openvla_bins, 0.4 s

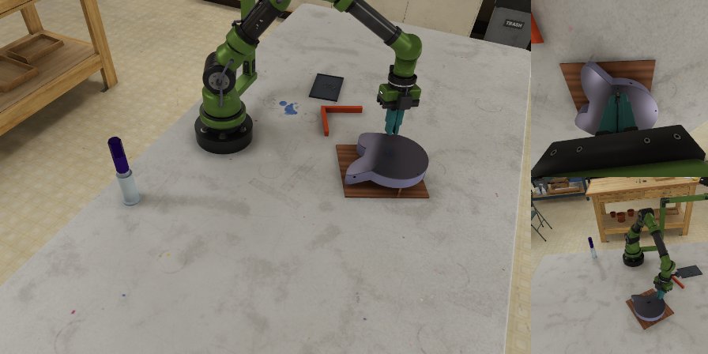R 341 -131 1149, -1 81 58, 99 -8 13, 6. Camera 811, 1 -71 -70

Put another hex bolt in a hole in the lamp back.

128 130 131 128 125 128 9
